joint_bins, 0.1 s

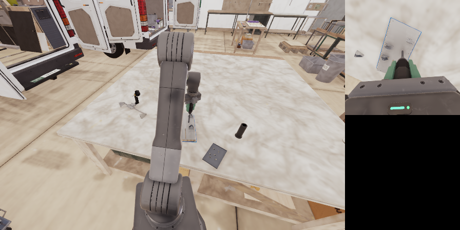R joints 17 45 76 1 59 146, 573 -221 158, 1 0 -100, 30 -95 0, 33. Torso joints 449. Base. Camera -85 -12 736, 72 -10 -68, -13 -99 0

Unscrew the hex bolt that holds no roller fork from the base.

128 128 127 128 129 138 0 128 128 128 128
